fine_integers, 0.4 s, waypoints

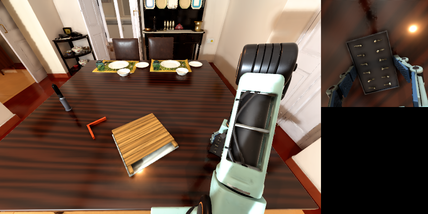R 422 -238 16, 0 0 -100, 58 81 0, 95. Base. Camera 4 134 690, 76 -1 -66, -1 -100 0
42212,-23753,1583,9562,29915,9,9544,0,0,0

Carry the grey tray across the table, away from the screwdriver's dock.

42115,-23653,1181,9709,29886,117,10962,-4,6,0
